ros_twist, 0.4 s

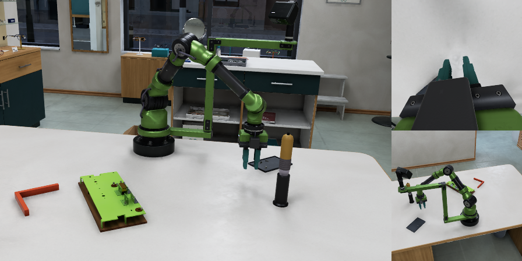R 212 391 56, -1 0 -100, 15 -99 0, 27. Camera 1586 345 612, -95 -10 -31, -12 99 4

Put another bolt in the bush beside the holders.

twist: {linear: {x: -0.180, y: 0.106, z: -0.014}, angular: {x: 0.00, y: 0.01, z: -0.88}}
gripper: {position: 0.027}
